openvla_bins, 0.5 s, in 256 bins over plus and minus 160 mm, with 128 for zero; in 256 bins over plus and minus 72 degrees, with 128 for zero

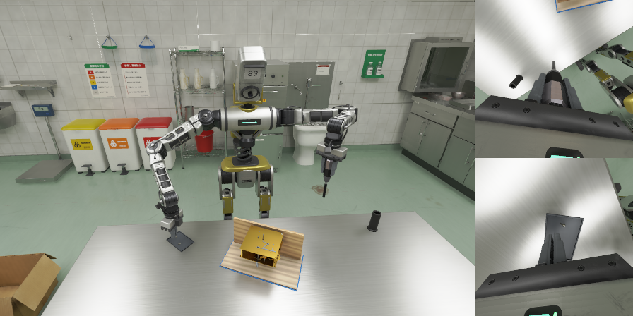R -298 362 1179, -3 89 46, 34 -42 84, 3. L 393 58 1090, 1 89 45, -72 -31 63, 33. Base. Camera 1650, 0 -90 -44

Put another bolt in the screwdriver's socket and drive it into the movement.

131 122 125 128 128 126 13 125 128 128 128 127 128 53 128 128 128
